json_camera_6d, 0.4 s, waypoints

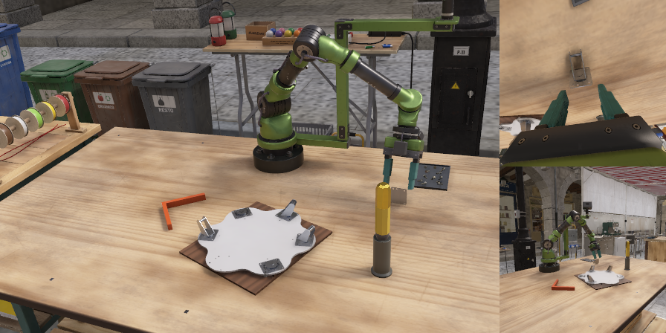R 405 45 1395, -11 99 11, 86 15 -49, 56. Camera 783, -10 -89 -45
{"arm": {"position": [0.405, 0.045, 1.395], "rotation": [0.496, -0.043, 0.867, 0.862, 0.147, -0.486], "gripper": 0.056}}

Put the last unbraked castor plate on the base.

{"arm": {"position": [0.407, 0.057, 1.403], "rotation": [0.498, -0.043, 0.866, 0.860, 0.150, -0.487], "gripper": 0.056}}
